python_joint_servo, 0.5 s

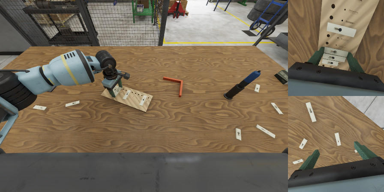R joints 109 105 -79 104 93 -89 -45, 327 -612 895, 0 0 -100, -70 71 0, 110. L joints 109 31 -89 85 -100 84 -58, 570 166 784, 0 0 -100, -92 39 0, 72. Torso joints 358. Base. Head 0 55. Camera 203 0 1249, 57 0 -82, 0 -100 0
right.servo_j([1.907, 1.824, -1.382, 1.821, 1.615, -1.555, -0.779])
right.gripper.move(0.110)
left.servo_j([1.897, 0.541, -1.551, 1.481, -1.742, 1.469, -1.018])
left.gripper.move(0.072)
torso.move(0.358)
base.move(0.000, 0.000, 0.000)
head.move(-0.001, 0.959)

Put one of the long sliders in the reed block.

right.servo_j([1.906, 1.824, -1.382, 1.820, 1.615, -1.555, -0.779])
left.servo_j([1.898, 0.531, -1.550, 1.465, -1.739, 1.470, -1.026])
left.gripper.move(0.068)
